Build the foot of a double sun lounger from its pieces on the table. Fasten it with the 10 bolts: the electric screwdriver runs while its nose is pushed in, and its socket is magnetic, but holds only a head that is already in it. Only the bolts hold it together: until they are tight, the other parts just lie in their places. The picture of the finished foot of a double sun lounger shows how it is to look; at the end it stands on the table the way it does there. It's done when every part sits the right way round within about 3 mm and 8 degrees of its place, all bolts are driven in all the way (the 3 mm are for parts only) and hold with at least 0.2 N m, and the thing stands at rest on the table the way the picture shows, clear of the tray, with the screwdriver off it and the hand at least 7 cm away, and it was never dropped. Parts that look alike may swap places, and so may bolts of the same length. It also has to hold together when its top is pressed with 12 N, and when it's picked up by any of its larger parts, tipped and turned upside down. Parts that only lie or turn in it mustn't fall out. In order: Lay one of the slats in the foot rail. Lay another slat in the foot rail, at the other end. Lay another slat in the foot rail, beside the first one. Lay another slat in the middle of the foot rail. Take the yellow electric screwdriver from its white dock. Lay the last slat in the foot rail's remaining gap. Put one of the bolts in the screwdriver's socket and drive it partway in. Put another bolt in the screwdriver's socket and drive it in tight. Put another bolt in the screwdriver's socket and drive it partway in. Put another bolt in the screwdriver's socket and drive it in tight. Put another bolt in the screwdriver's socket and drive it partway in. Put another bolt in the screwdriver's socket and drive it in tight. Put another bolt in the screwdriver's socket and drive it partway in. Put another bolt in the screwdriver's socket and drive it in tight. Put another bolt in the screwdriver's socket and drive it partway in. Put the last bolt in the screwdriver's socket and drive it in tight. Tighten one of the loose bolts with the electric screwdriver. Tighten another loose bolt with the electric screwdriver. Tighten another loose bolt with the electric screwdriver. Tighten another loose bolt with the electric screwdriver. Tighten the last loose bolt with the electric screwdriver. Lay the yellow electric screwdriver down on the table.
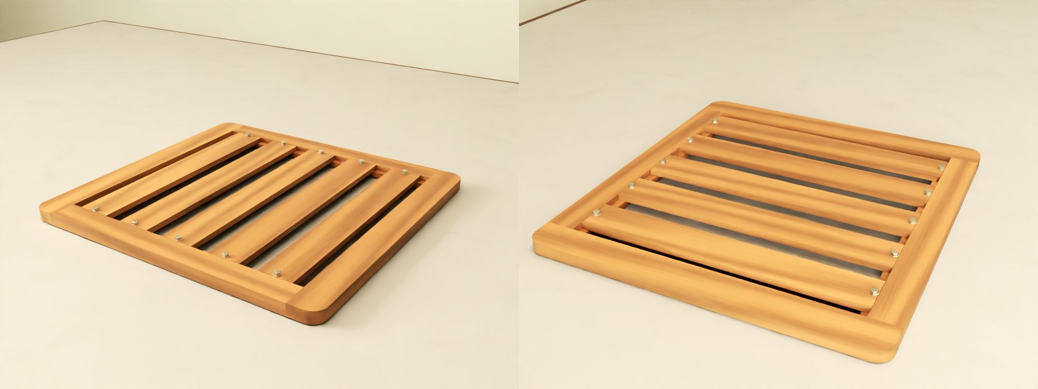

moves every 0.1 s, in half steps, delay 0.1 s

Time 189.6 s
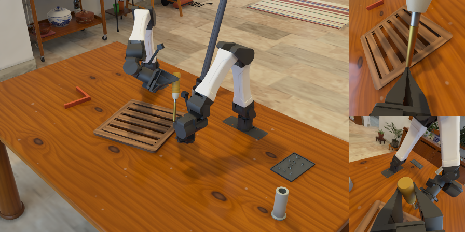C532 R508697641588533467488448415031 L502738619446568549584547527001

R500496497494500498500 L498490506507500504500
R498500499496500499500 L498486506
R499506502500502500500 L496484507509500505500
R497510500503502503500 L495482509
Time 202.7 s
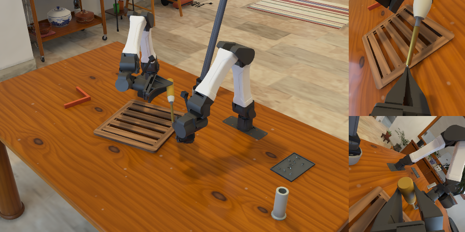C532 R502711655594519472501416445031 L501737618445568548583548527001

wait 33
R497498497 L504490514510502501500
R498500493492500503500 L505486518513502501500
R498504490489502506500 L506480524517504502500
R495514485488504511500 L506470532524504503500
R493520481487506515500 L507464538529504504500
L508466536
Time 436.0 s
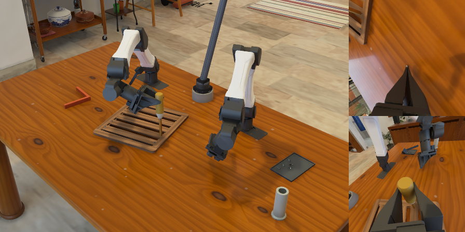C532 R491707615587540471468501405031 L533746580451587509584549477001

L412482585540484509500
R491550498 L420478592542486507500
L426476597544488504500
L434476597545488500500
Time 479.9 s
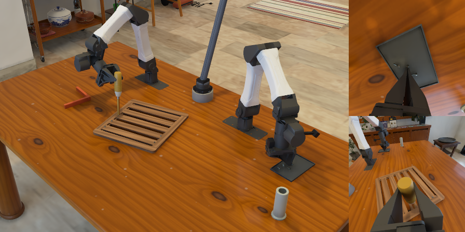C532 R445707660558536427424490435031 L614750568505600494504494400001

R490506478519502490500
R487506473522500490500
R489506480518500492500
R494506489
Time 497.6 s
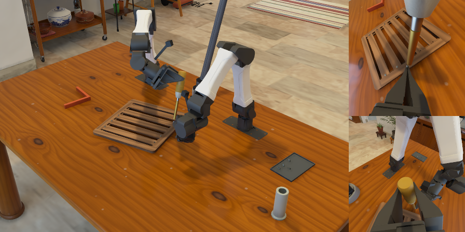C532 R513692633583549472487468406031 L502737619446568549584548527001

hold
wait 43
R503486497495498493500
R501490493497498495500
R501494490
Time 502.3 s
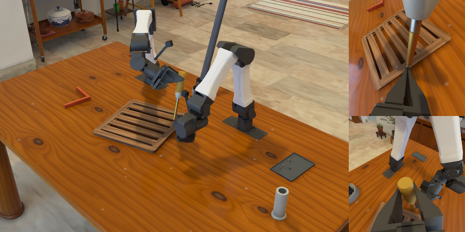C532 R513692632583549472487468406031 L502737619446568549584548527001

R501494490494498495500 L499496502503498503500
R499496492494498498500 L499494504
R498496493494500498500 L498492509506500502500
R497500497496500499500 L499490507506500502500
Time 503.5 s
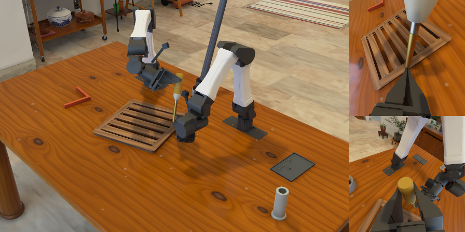C532 R510698641586542471495450414031 L502737619445568549583548528001

R482534548453484502500 L499482513
R487524534463490503500 L499482513512502505500
hold
hold
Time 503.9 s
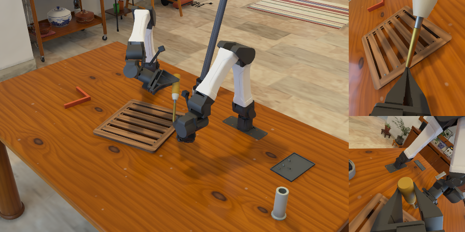C532 R508702648588536470501433425031 L502737619445568549583548527001

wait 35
R497500492492500503500 L500480516513500503500
R495506488489502506500 L500474521519502506500
R492512482488504511500 L502464528526502507500
R487522475487508518500 L503454537533504508500
R485526471486510519500 L504450541535504509500
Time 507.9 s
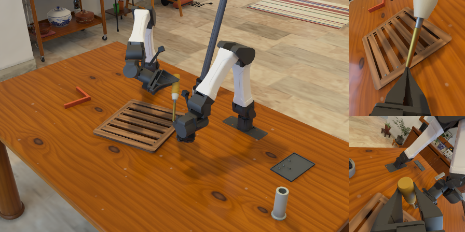C532 R508703648588536469502433426031 L502736620445566550583548528001

R487522473
R490516478489506512500 L505464531526502507500
R495506488492502506500 L504480520514502505500
R498498493493500502500 L504490511507502501500
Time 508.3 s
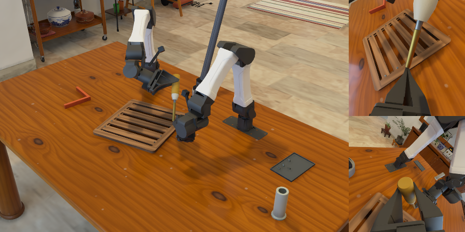C532 R508703648588536470502433426031 L502736620444566550583548528001

R500494497493498499500 L502494507504500501500
R500492497491498498500 L502496504503500500500
L500496506
R500492497
hold
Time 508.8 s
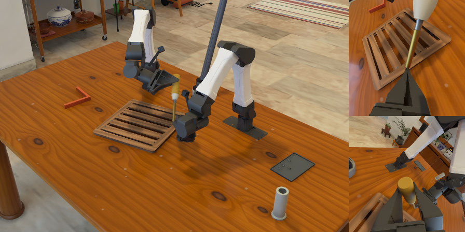C532 R508703648589535470502433426031 L502736620445567550583548528000

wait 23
L502496504
hold
hold
hold
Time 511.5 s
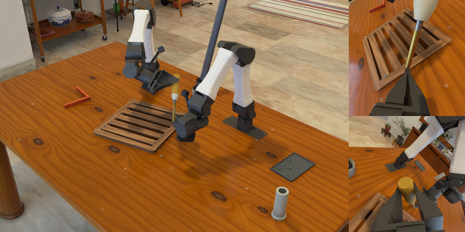C532 R508703648589535470502433426031 L502736620445567550583548528000

hold
hold
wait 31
L502496504504502501514
L502496504504502501513
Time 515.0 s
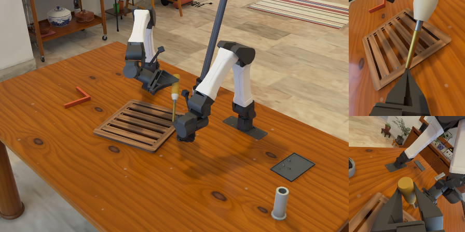C532 R508703648589535470502432426031 L502736620445566550583548529011

hold
R501492498494498498500 L502496501502500501500
hold
R500488503495498496500 L504494498500500500500
R502486507497496495500 L509490489498502499500
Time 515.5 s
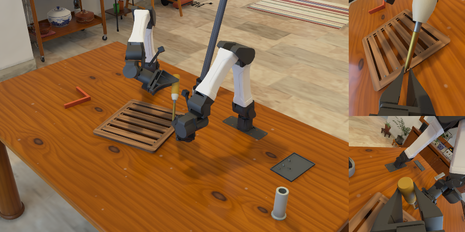C532 R508703648588535470502432426031 L502736620444566550583548529013

R499480513501496493500 L520482475496500499500
R495470514507496492500 L530476460493498496500
R498468506521502497500 L538480441488494495500
R505470488536510502500 L543488421484490491500
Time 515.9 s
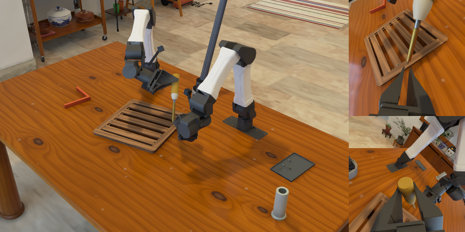C532 R507701649589537472502436423031 L506733614445568548584547528013

R515484465543526508500 L550502406479484490500
R525492444539542510500 L557514395478478486500
R527500441529546507500 L565518395476478485500
R522502450517540502500 L575518396478478483500
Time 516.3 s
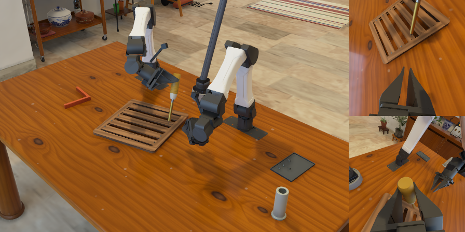C532 R510701643579551467488459409031 L515733597445577532583546531013

R515510471507526498500 L585518402479478482500
R509516487 L594518407482478481500
R505514497 L598518418484478478500
R503506497 L600516428486480477500
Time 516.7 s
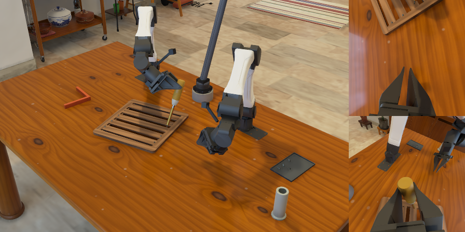C532 R511706638572555458474466410031 L531736578451586514583541537013

R503500497 L604510439487480478500
R503496497 L610504444488480477500
L619502452491480476500
L625502457493480475500
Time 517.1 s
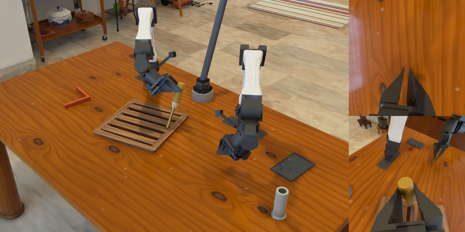C532 R511708638572555458474466410031 L551738566463593500583533545013

L628500469495480475500
L629498477497482476500
L627496489500482476500
L626496496500482476500
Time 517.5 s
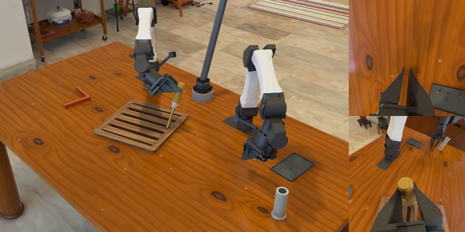C532 R511708638572555458474466410031 L574738560479597492581522554013

L626496504503482476500
L624494513504482477500
L616496522506482478500
L608502528507484480500
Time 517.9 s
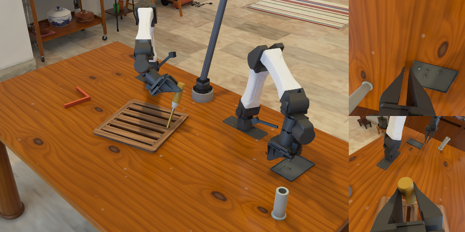C532 R511708638572555458474466410031 L598737560495599491576510564013

L584516528506488484500
L560532523505492488500
L534536513502494494500
L516534506
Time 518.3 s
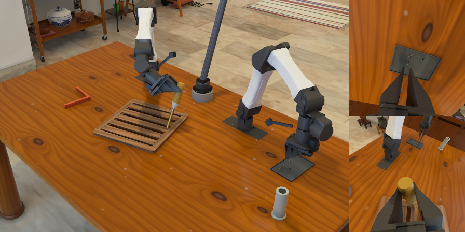C532 R511708638572555458474466410031 L612740564505600494572501570013

L506522502
hold
hold
L502502501
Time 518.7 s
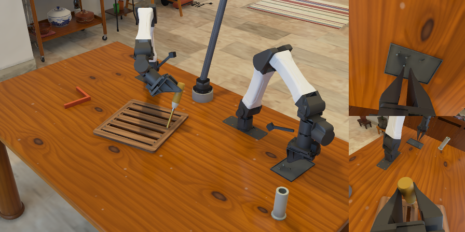C532 R511708638572555458474466410031 L613744565505600494571500571013

hold
hold
hold
hold
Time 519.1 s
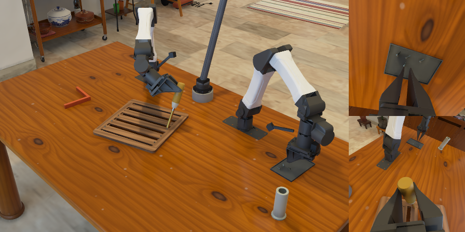C532 R511708638572555458474466410031 L613744565505600494571500571013

hold
hold
hold
hold
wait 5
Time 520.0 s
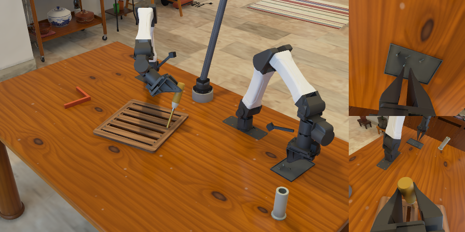C532 R511708638572555458474466410031 L613744565505600494571500571013

hold
hold
hold
hold
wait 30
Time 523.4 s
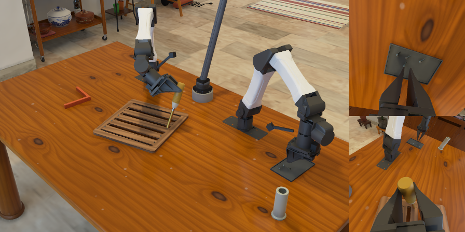C532 R511708638572555458474466410031 L613744565505600494571500571013

hold
hold
hold
hold
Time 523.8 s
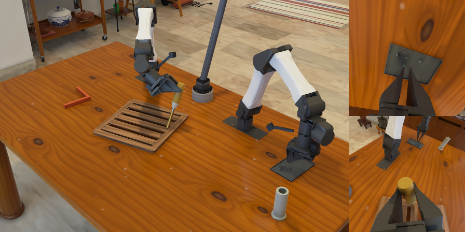C532 R511708638572555458474466410031 L613744565505600495571500571013

hold
hold
hold
hold
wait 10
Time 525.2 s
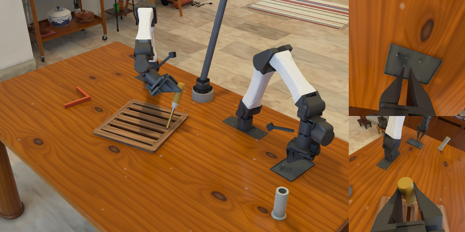C532 R511708638572555458474466410031 L613744565505600495571500571013

hold
hold
L501502498500502500500
R504490501497498495500 L501510498501512498500
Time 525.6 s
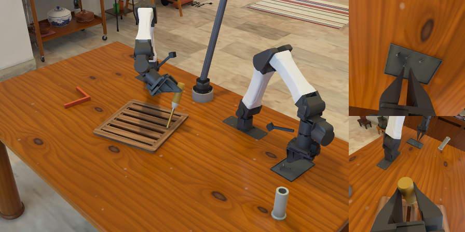C532 R511708638572555458474466410031 L613744565505600495571500570013

R505490504501498493500 L501520496501522498500
R505490507504498493500 L501528496501530498500
R506490508504496493500 L500534497501530498500
R506492508 L498530499501520498500
